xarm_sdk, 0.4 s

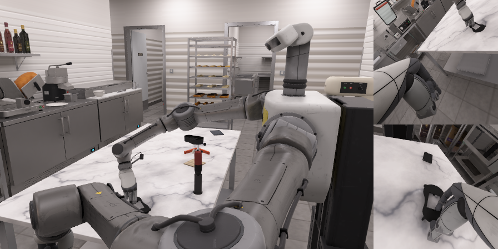R 691 -146 784, 4 -18 -98, -57 81 -17, 15, tips 16 28 122, 18 72 123, 7 48 70, -11 45 63. L 563 421 955, 0 0 -100, -82 57 0, 0, tips 22 -47 87, 19 -51 134, 7 -47 80, -11 -43 71. Base. Camera 133 826 1424, 28 -93 -24, -96 -29 0
right.set_servo_cartesian([690.9, -145.6, 784.2, -170.0, -4.1, -145.7])
right.set_gripper_position(127)
right.move_thumb(16.0, 28.0, 121.7)
right.move_index(17.7, 71.8, 123.2)
right.move_middle(6.8, 47.7, 70.4)
right.move_ring(-10.9, 44.9, 63.1)
left.set_servo_cartesian([563.4, 421.4, 954.8, -179.9, 0.1, -124.6])
left.set_gripper_position(0)
left.move_thumb(22.4, -47.4, 87.0)
left.move_index(18.9, -50.9, 134.3)
left.move_middle(6.9, -46.9, 80.1)
left.move_ring(-10.6, -43.4, 70.9)
base.move(0.0, 0.0, 0.0)

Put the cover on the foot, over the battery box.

right.set_servo_cartesian([690.4, -146.6, 807.3, -171.0, -4.4, -144.6])
right.set_gripper_position(6)
right.move_thumb(16.0, 32.8, 120.7)
right.move_index(17.6, 67.9, 122.3)
right.move_middle(6.8, 48.4, 70.1)
right.move_ring(-10.9, 45.1, 62.3)
left.set_servo_cartesian([563.5, 421.2, 954.9, -179.9, 0.2, -124.6])
left.move_thumb(22.7, -48.3, 87.4)
left.move_index(18.3, -52.0, 134.9)
left.move_middle(6.9, -47.0, 79.5)
left.move_ring(-10.6, -43.0, 70.7)
base.move(-0.1, 0.1, 0.0)
